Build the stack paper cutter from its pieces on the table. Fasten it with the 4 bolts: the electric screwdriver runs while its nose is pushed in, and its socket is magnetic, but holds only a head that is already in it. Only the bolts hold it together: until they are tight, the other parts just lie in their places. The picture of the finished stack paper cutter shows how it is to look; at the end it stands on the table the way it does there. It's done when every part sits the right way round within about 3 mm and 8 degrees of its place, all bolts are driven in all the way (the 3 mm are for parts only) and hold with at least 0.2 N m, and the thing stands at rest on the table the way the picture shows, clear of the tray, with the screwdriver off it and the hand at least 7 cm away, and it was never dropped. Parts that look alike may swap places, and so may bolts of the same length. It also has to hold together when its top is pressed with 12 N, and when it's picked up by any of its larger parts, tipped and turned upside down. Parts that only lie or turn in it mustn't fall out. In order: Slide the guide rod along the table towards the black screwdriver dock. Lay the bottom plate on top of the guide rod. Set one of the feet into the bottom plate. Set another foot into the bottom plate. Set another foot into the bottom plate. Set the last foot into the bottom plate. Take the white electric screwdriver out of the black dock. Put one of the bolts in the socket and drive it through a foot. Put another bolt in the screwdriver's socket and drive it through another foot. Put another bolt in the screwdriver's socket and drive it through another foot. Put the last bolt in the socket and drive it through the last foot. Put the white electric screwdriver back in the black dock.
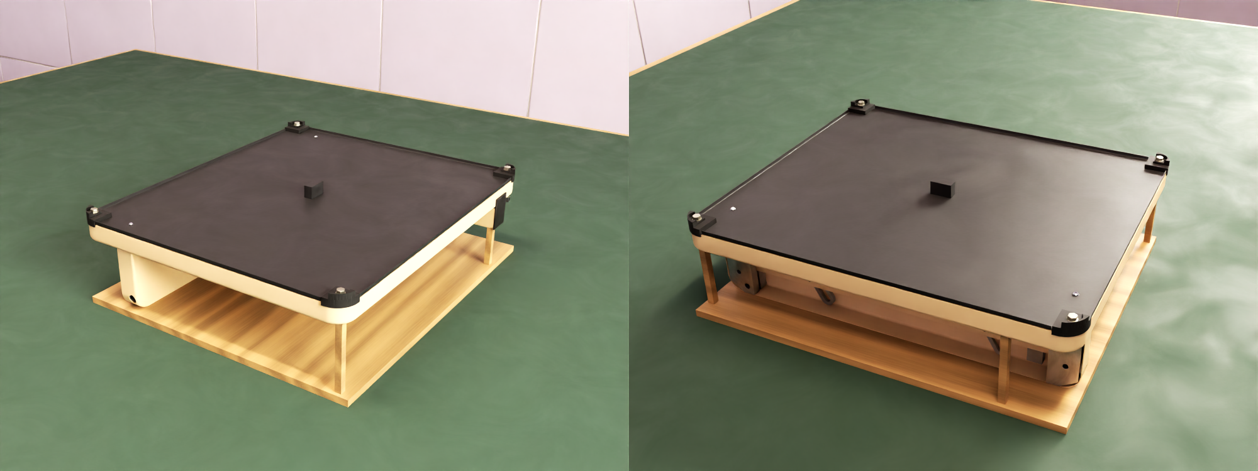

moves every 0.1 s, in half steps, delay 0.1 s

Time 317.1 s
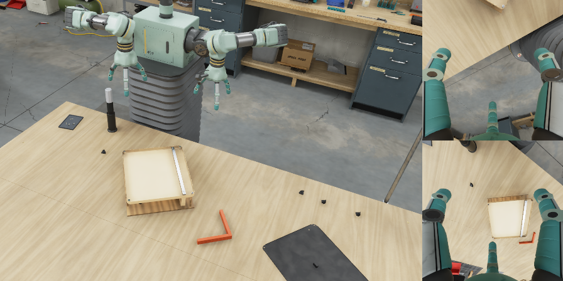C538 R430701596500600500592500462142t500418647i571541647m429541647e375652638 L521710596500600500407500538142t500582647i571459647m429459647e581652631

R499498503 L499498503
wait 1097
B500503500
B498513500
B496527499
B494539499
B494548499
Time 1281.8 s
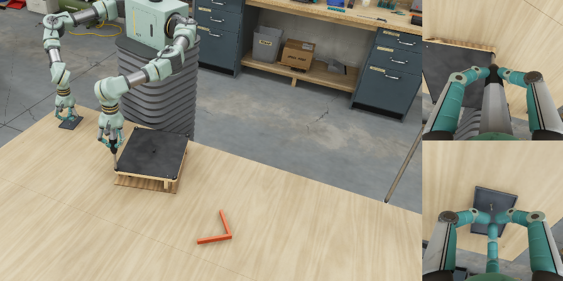C538 R346783638500600500412500547011t500487632i511507633m488507633e327687694 L425735538500600497415499447021t500518645i513493646m480487645e475671589

L505540502t500492497i488506494m511508495
L505530502t500501500i500500501m500500501
L505520502t500502500i501499500m499499500
L506512504t500503500i502499500m498499500
L506508504t500503500i503498500m497499500
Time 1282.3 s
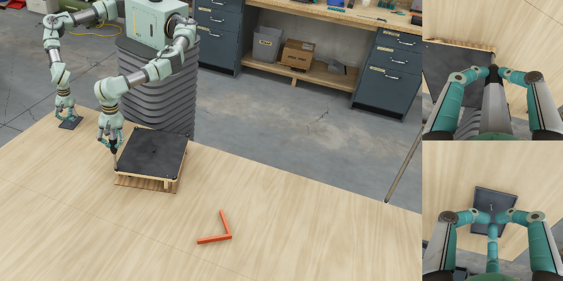C538 R346783638500600500412500547011t500487632i511507633m488507633e327687695 L425735538500600498415499448025t500520645i515492647m479485646e475670589

L507504506t500507500i510494499m494497500
L507502506t500507501i511493500m494498501
L507508506t500506501i508495500m497500500
L504514505m500502500
L503520505
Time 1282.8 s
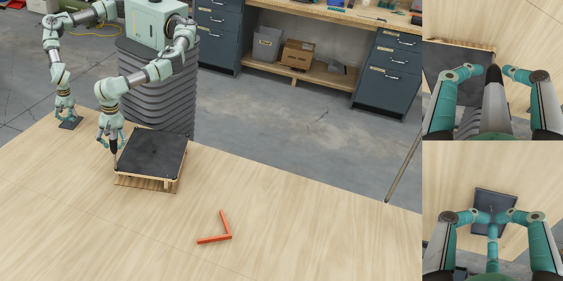C538 R346783638500600500412500547011t500487632i511507633m488507633e326687695 L425735538500600499415499447043t500528646i525486646m473484646e476670589

L502516504
L502510504
L503506503
L503502503
Lt500496500i496502500m503502500
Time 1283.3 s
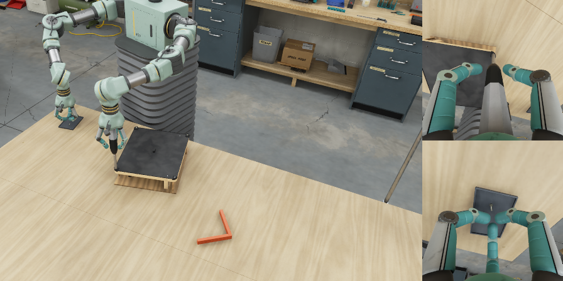C538 R346783638500600500412500547011t500487632i511507633m488507633e327687695 L425735538500600498415499448042t500529646i525486646m474485646e476670589

L504502505
L503502505m503502500
L503500505t500496500i496502500m503502500
Li496502500m503502500
L503500505t500496500m504502500
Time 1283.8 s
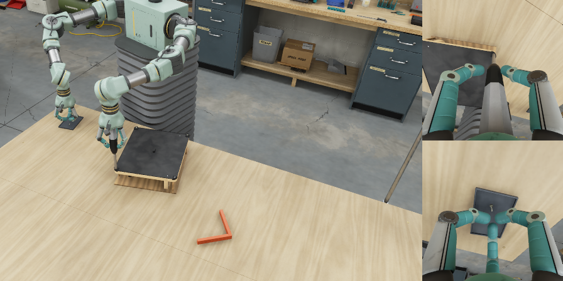C538 R346783638500600500412500547011t500487632i511507633m488507633e327687695 L425735538500600499415500447033t500523646i521488646m477487646e476669589

Lt500496500i496502500m499499500
L502500504i496502500m499499500
Lt500501500
L502500504i496502500
Li496502500
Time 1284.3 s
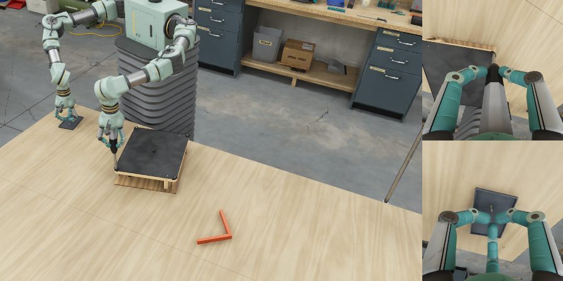C538 R346783638500600500412500547011t500487632i511507633m488507633e326687695 L425734538500600499415500447028t500521646i516491646m477487647e476669589

L503500505i496502500
Li499500500m501500500
Lt500492497i490506494m511506496
L500498504t500484493i481511488m520512490
Lt500480491i476514483m525514486
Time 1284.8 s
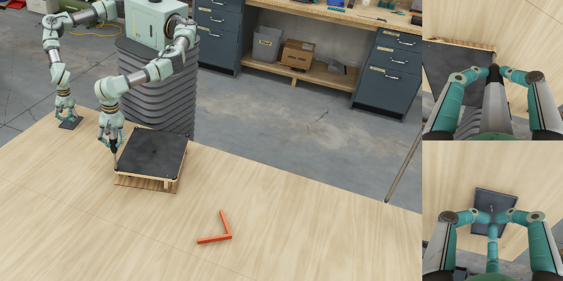C538 R346783638500600500412500547011t500487632i511507633m488507633e326687695 L426734538501600499415500447024t500520646i513493646m479488646e476669589

Lt500482491
Li477512484e487494501
hold
hold
hold
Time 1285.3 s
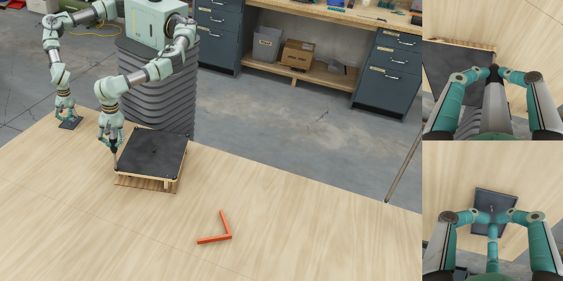C538 R346783638500600500412500547011t500487632i511507633m488507633e327686694 L425734538501600499415500448022t500519645i512493646m480488646e476668589

L503498505
L503488505
L502476504
L502458504
L501442506
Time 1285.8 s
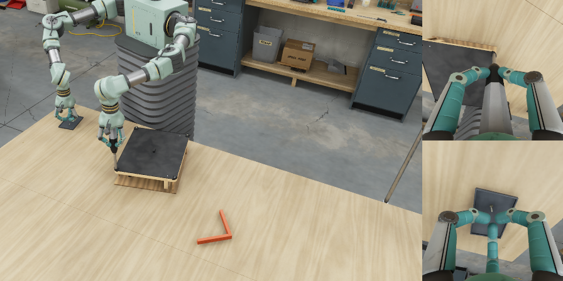C538 R346783638500600500412500547011t500487632i511507633m488507633e327686694 L426734538501600499415500448022t500519645i512494646m480488646e476666589

L502440508
L499450507i477511484
L500466504
hold
L500488504
